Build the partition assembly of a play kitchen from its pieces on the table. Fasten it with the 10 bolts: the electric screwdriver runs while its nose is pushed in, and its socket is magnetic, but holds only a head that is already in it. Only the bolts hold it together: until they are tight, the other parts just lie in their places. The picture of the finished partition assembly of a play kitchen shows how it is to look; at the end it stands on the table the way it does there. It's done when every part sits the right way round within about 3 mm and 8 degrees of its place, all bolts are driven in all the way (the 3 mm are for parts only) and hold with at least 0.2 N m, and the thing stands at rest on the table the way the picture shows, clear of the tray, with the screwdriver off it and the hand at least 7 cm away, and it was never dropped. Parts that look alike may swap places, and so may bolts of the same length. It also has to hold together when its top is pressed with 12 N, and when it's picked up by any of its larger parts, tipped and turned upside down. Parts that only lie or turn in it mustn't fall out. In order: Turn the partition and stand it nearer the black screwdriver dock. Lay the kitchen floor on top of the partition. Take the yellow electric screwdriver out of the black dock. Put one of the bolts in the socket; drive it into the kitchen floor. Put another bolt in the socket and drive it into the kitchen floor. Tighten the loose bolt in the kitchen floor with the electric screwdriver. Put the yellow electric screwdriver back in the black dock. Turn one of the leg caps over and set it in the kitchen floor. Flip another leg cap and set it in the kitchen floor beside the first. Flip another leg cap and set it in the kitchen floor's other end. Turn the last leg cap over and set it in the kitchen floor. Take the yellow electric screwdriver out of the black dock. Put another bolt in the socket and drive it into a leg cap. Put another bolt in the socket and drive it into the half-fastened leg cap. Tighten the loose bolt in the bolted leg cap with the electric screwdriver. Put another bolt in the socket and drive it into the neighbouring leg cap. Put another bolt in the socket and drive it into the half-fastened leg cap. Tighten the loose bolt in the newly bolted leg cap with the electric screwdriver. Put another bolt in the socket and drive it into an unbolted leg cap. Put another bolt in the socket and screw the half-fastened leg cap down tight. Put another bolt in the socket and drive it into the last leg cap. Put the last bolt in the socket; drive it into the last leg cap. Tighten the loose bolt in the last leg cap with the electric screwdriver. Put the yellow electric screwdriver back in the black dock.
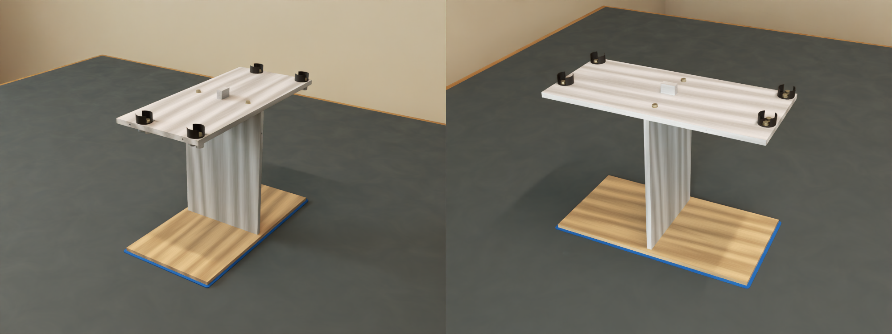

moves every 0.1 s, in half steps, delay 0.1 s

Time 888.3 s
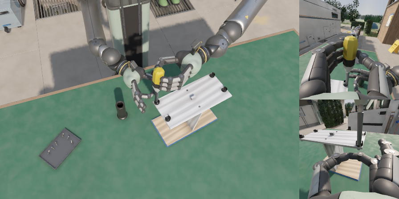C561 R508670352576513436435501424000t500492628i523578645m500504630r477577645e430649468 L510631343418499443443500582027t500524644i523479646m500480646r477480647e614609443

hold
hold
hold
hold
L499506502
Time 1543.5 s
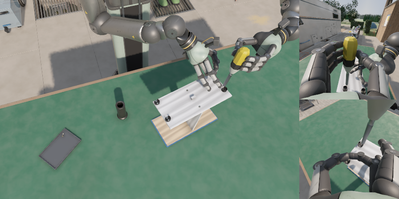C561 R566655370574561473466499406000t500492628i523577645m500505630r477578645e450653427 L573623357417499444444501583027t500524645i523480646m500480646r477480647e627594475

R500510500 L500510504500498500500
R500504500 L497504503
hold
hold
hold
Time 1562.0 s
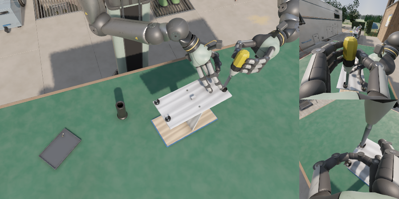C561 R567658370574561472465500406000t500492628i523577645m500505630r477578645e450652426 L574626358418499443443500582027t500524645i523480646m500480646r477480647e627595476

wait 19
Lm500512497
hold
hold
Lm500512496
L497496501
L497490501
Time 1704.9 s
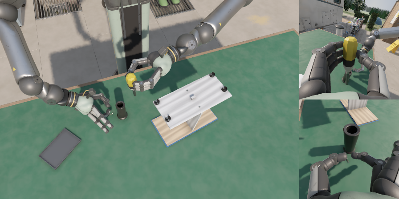C561 R460701351578562506517488402009t500486628i523602629m500513631r477599632e372622405 L489647352420514441440486579026t500524645i523480646m500480646r477480647e597633452

R503518503484480561500 L507496505
R504520506488482553500r500503498
R503520503490486544500
R503518503491490531500r500504496
R502514501495494517500r500503497
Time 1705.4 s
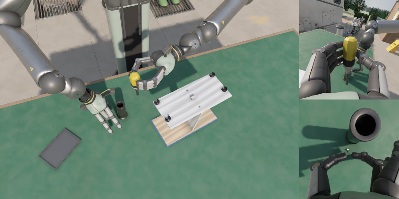C561 R459708351536593506539491408009t500486629i523602629m500513631r477599632e380623393 L491647353420513441440486579026t500524645i523480646m500480646r477480647e599632453

R501510503
R500506504499500502500
R500502504r500501499
hold
hold
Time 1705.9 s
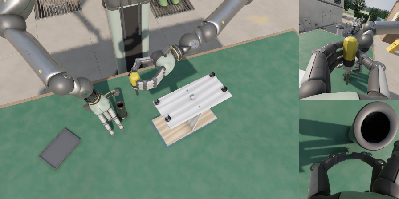C561 R459710351528596505542492410009t500486629i523602629m500513631r477602629e383624392 L491647353420513441440486579026t500524645i523480646m500480646r477480647e599632453

hold
hold
hold
hold
hold
hold
hold
hold
L501498503
hold
hold
hold
hold
hold
hold
hold
hold
hold
hold
hold
hold
hold
hold
Lt500476490
hold
hold
hold
hold
hold
hold
hold
hold
hold
hold
hold
hold
Lm500513496
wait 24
R500508500500494500500
R500520500500490500500
R502520501499490502500
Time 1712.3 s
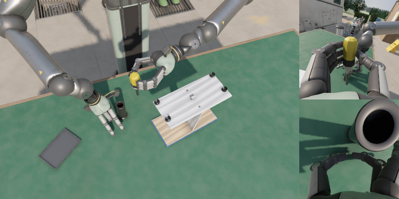C561 R459712351528596506545492411009t500486629i523602629m500513631r477602629e384624391 L491647353420513441440486579026t500524645i523480646m500480646r477480647e599632453

R502514501
R501508503500498500500
R498506504
hold
hold
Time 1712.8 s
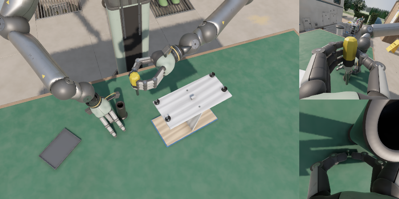C561 R459716351528596507548493413009t500486629i523602629m500513631r477602629e386626391 L491647353420513441440486579026t500524645i523480646m500480646r477480647e599632453

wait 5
R501500503
R501504503
R501506503
R501508503
Rt500499502
Rt500498502
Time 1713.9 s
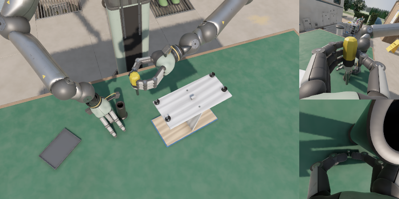C561 R459716351528596507548493413009t500487627i523602629m500513630r477602629e386626391 L491647353420513441440486579026t500524645i523480646m500480646r477480647e599632453

Rt500502502m500496500
Rt500503502m500495500
hold
R500504500t500503502m500495501
Rm500495501
Rt500503501m500496500
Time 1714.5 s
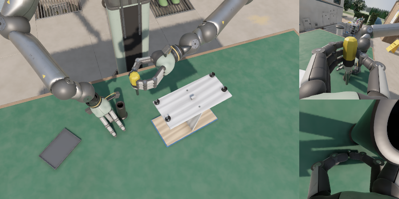C561 R459716351527596507548493413002t500488628i523602629m500508630r477602629e386626391 L491647353420513441440486579026t500524645i523480646m500480646r477480647e599632453

R502506501t500503501
Rt500504501
hold
Rm500499500
Rt500499500i500499501m500497498r500499501
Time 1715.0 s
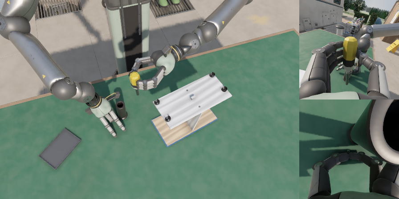C561 R459716351527596507548493413000t500491628i523602629m500506631r477602629e386626391 L491647353420513441440486579026t500524645i523480646m500480646r477480647e599632453

Rt500501499i500498502m500494497r500496503e508510508
Rt500503498i500495504m500491495r500494505
Ri500494505r500494505
R502502501i500494505r500494505
R502500501i500494505m500493496r500494505
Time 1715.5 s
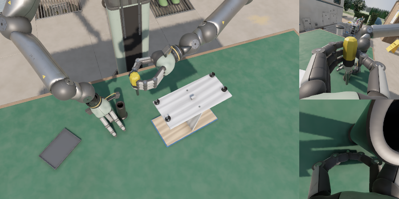C561 R459716351527596507548493413000t500490628i523598632m500504630r477599632e386627392 L491647353420513441440486579026t500524645i523480646m500480646r477480647e599632453

R501498503i500493505r500494505
R498494504i500493504r500494505
R498488504500498500500i500493504r500494505
R498480504i500493504r500493505
R499468502i500493504
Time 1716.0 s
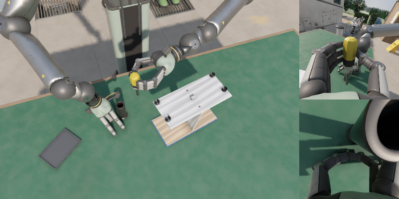C561 R459714351528596507549492413000t500490628i523588640m500504630r477593637e385626392 L491647353420513441440486579026t500524645i523480646m500480646r477480647e599632453

R502466501i500494503r500497502
R502478501i500494503r500497502
Ri500495503r500496502
Rr500497501
Rr500498501
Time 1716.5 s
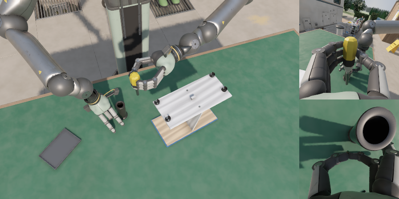C561 R459709351528596507549492413000t500490628i523579644m500504630r477586641e384625391 L491647353420513441440486579026t500524645i523480646m500480646r477480647e599632453

Rr500496502
Rr500495503
Rr500496502
Rr500497501
hold
Rr500498501
Rr500498501
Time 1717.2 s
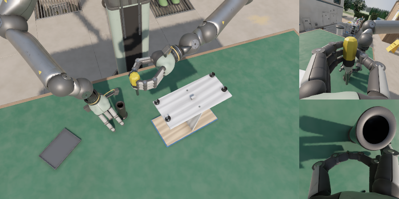C561 R459709351528596507549492413000t500490628i523578645m500504630r477579645e385625391 L491647353420513441440486579026t500524645i523480646m500480646r477480647e599632453

hold
hold
Rr500499500 Lm500513495
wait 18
R501496503 Lm500513496
R502492501
R500482496496492498500
R500472491493482497500
R497462486490470493500
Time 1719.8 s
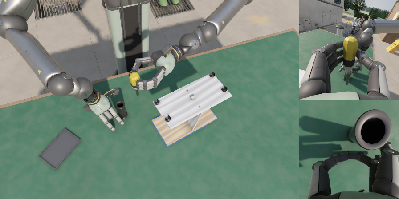C561 R459708350528596507551491414000t500490628i523578645m500504630r477578645e384624391 L491647353420513441440486579026t500524645i523480646m500480646r477480647e599632453

R497454481484458491500e481464479
R495452482481448489500
R493454486481442489500
R492458494482440490500e484468486
R489464500482438490500
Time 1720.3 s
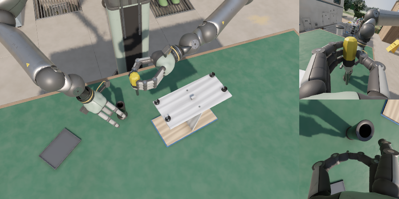C561 R458695345534594506582473450000t500490628i523578645m500504630r477578645e378614386 L491647353420513441440486579026t500524645i523480646m500480646r477480647e599632453

R488474508484438493500
R486480516483436495500
R484488521484436497500
R481498522486438498500
R481506522485438500500e498482490
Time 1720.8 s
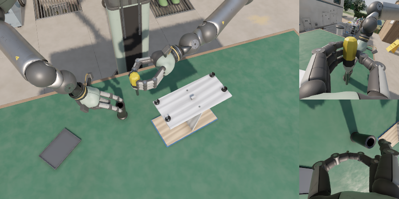C561 R454690348534593512593465510000t500490628i523578645m500504630r477578645e375608385 L491647353420513441440486579026t500524645i523480646m500480646r477480647e599632453

R481514524486436503500
R479522523486436503500e506492487
R480530522487438505500
R478534516486438507500
R478540515488438508500e519504482
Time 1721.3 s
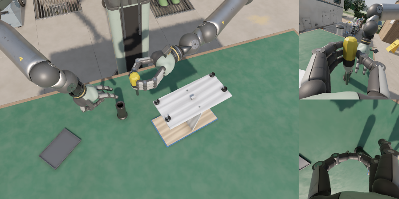C561 R448695353524596516574471560000t500490628i523578645m500504630r477578645e375606383 L491647353420513441440486579026t500524645i523480646m500480646r477480647e599632453

R480544511490438509500
R482544507489442510500e525508483
R484542506492450509500
R487538505492462508500
R491530505496476505500
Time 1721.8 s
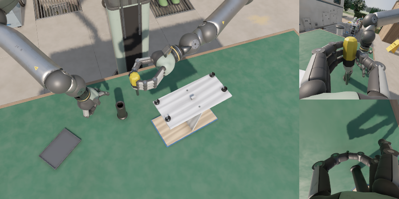C561 R442709355506599516529483594000t500490628i523578645m500504630r477578645e381609379 L491647353420513441440486579026t500524645i523480646m500480646r477480647e599632453

R498520504497490501500
R501510503497496501500
hold
hold
hold
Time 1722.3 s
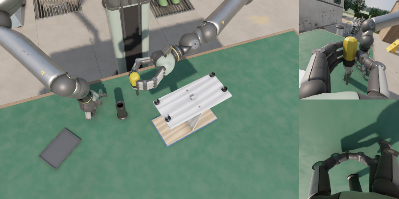C561 R442713356503599514522485597000t500490628i523578645m500504630r477578645e382610379 L491647353420513441440486579026t500524645i523480646m500480646r477480647e599632453

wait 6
R500504504
R500508504
R501508503
R502508501
hold
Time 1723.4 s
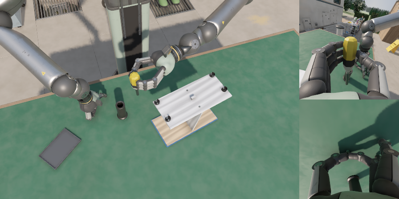C561 R441715356503599514522485596000t500490628i523578645m500504630r477578645e383611379 L491647353420513441440486579026t500524645i523480646m500480646r477480647e599632453

R501502503m500495497
Rt500501499m500498499
Rt500499500m500501500
hold
Rt500499500
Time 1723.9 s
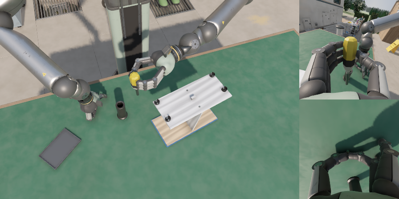C561 R441715356503599514522485597000t500490628i523578645m500504630r477578645e383611379 L491647353420513441440486579026t500524645i523480646m500480646r477480647e599632453

Rt500498500m500502500
Rt500497500m500503500
Rt500498500
Rt500500499
Rt500501500
hold
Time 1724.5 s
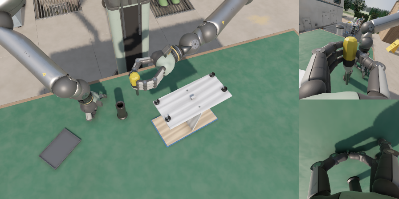C561 R441715356503599514522485597003t500488628i523578645m500509630r477578645e383611379 L491647353420513441440486579026t500524645i523480646m500480646r477480647e599632453

Rt500499500m500502500
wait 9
R501492503
R501484503
R501480503490500502500i500509495m500502500r500509495
R502480505481500503500i500514492m500503500r500514492
R500484504486500503500t500499501i500519488r500514492
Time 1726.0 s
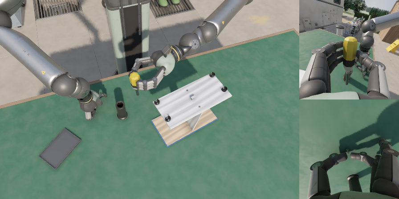C561 R442713356503599511522488597005t500487628i523579645m500510630r477579644e382610379 L491647353420513441440486579026t500524645i523480646m500480646r477480647e599632453

R501488503i500515490r500516490
Ri500511492r500512492
R500496500i500507495r500509493
hold
Ri500502498
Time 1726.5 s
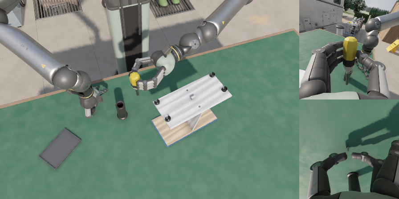C561 R442711356502600505522494597009t500486629i523601631m500513630r477601631e380609380 L491647353420513441440486579026t500524645i523480646m500480646r477480647e599632453

Rr500503497
Ri500502498
Ri500503497
hold
hold
hold
hold
hold
R501498503
hold
hold
hold
hold
hold
hold
hold
hold
hold
hold
hold
hold
hold
hold
hold
hold
Li500512496
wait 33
R501504503
R502514501499502502500
R500520500
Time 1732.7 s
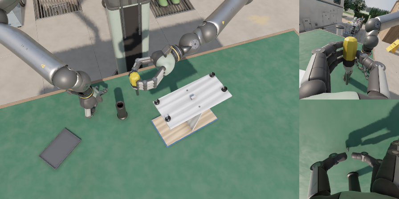C561 R442711356502600505522494597009t500486629i523600631m500513630r477600632e380609380 L491647353420513441440486579026t500524645i523480646m500480646r477480647e599632453

R500518500500502500500
R501512503
R500506504
hold
hold
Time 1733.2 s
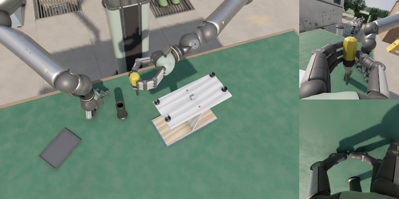C561 R442715356501600506523494597009t500486629i523600631m500513630r477600632e381611381 L491647353420513441440486579026t500524645i523480646m500480646r477480647e599632453

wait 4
Lt500475490
hold
R502500501
R502502501
R501502503
hold
R499502502
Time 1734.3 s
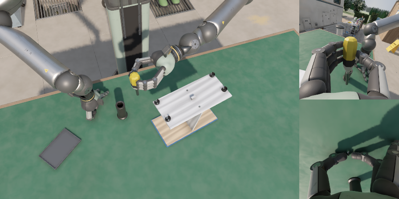C561 R442716356501600505523495597009t500486629i523600631m500513630r477600632e381611381 L491647353420513441440486579026t500524645i523480646m500480646r477480647e599632453

Rt500501500i500502498m500499500r500503497
Rt500504500m500496500
Rm500495500
Ri500503497m500495500
Rt500504501m500495500
R500502504m500496500
